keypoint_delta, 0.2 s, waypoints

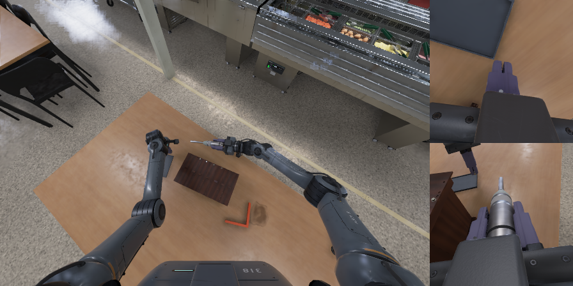R -2 786 311, -91 34 25, 27 1 96, 34. L -294 873 295, 6 100 -2, 8 1 100, 2. Base. Head 0 68. Camera 938, 0 93 37, 100 0 0

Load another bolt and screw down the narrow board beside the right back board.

R500500500509498533492498469 L528494529508499494507499504 B500500500
